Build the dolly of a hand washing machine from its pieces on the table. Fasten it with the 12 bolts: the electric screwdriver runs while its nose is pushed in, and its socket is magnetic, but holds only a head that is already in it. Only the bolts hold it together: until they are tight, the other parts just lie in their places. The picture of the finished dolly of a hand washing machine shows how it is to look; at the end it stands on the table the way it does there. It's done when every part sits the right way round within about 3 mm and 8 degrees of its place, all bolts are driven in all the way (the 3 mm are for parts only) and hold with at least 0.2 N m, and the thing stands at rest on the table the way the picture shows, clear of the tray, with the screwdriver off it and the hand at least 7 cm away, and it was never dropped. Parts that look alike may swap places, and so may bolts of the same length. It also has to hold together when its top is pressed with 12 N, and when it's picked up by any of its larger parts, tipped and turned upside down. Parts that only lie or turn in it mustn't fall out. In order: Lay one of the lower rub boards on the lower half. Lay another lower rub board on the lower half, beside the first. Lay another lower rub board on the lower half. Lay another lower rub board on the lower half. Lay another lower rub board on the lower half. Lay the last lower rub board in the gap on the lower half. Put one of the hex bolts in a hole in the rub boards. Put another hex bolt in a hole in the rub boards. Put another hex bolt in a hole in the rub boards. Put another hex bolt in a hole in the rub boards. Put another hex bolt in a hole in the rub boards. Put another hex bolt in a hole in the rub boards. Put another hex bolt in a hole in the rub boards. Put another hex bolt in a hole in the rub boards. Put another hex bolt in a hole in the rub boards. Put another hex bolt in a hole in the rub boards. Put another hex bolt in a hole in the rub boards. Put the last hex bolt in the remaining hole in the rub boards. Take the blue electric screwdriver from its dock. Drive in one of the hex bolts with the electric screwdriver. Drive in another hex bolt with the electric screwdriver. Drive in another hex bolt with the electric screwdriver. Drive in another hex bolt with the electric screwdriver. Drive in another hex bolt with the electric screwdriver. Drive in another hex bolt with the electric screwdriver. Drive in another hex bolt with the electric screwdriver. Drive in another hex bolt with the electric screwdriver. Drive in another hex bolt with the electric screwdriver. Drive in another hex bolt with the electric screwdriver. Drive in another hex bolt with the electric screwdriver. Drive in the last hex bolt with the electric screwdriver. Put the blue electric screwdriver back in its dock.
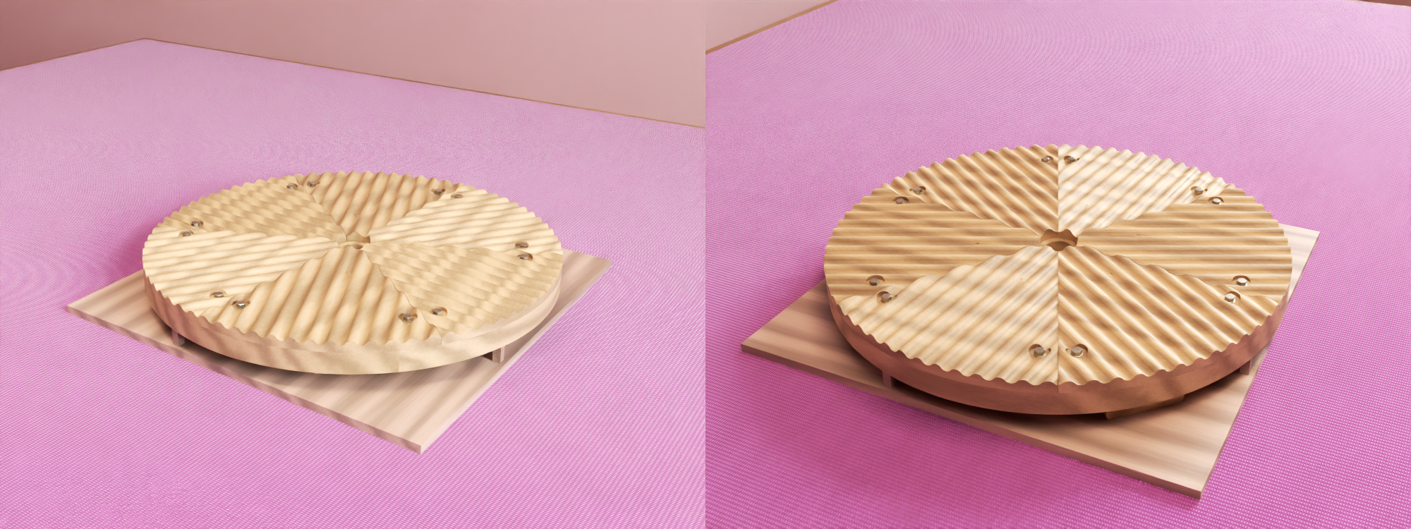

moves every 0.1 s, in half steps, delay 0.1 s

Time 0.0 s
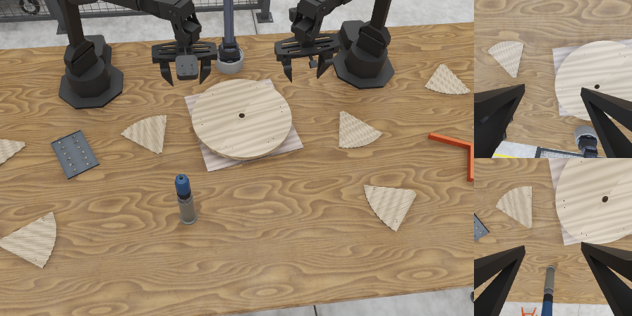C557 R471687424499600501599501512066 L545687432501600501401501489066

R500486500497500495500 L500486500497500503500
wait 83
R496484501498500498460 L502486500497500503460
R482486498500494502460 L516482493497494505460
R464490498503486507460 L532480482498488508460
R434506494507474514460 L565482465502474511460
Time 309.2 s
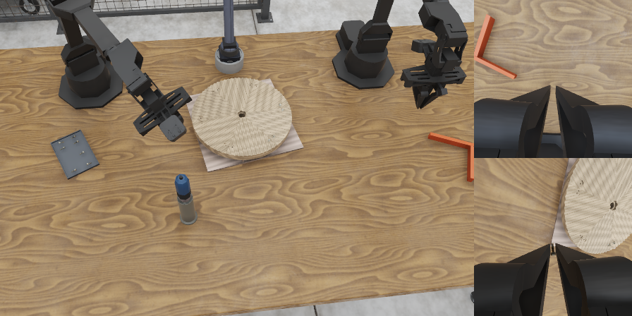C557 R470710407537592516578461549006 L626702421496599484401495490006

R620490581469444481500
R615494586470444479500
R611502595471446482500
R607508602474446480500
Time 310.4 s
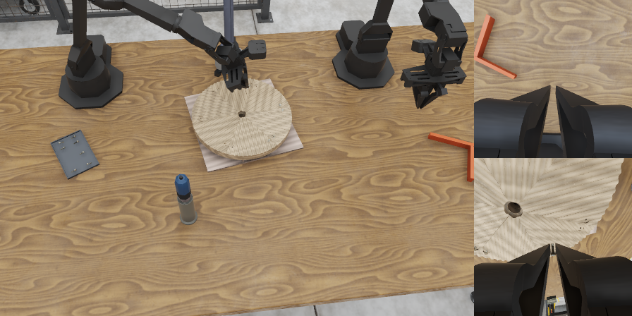C557 R516722460550585517493484599006 L626702421496599484401495490006

R540546582489474483500
R529532555492482488500
R517516528
hold
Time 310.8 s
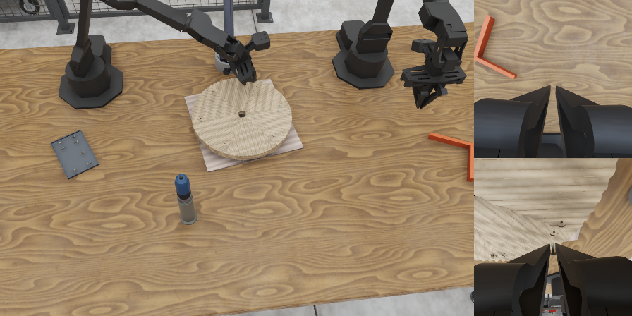C557 R521730471552583519479490597006 L626702421496599484401495490006

hold
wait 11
R504494501
R504498499
R504504499
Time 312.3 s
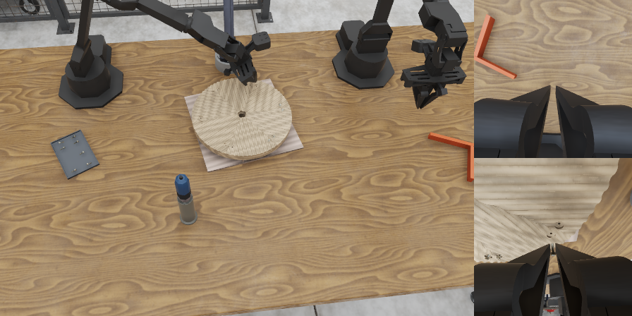C557 R521730471552583519479490597006 L626702421496599484401495490006

R504510499499500496500
R504512499
R504510499
R506506499
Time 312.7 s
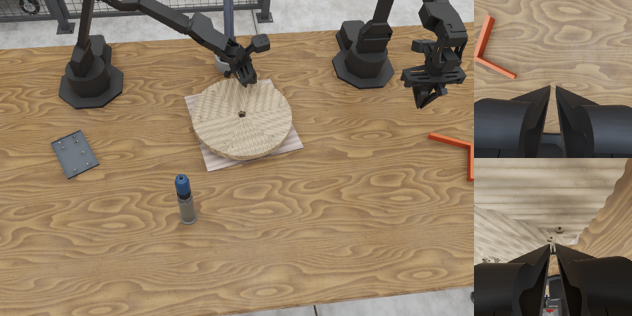C557 R521733471553583519479491597006 L626702421496599484401495490006

R506502499
hold
R504496499
R506494499
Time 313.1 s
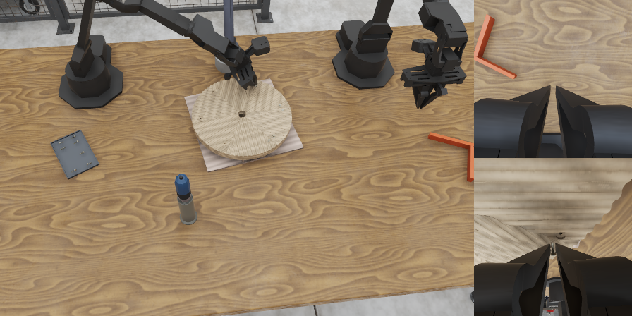C557 R521735471553583519479491597006 L626702421496599484401495490006

R508490500500502498500
R510488500
hold
R512488502501500496500
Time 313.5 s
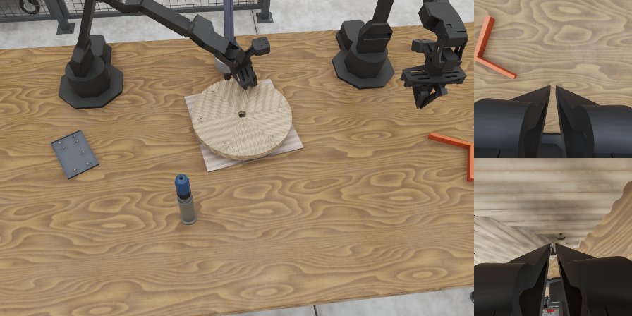C557 R521735471553583519480490598006 L626702421496599484401495490006

hold
R508492502501500496500
R504496501500500498500
R502496500
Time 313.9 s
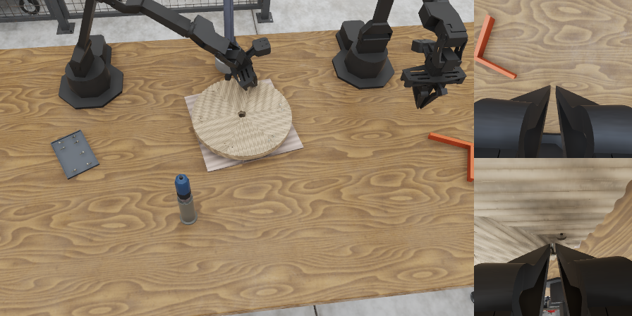C557 R521735471553583519480490598006 L626702421496599484401495490006

hold
R502494500498500498500
hold
R502492500
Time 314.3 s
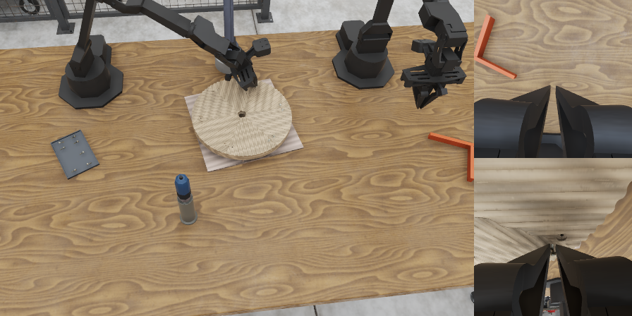C557 R521736471553583519480490598006 L626702421496599484401495490006

hold
hold
hold
hold
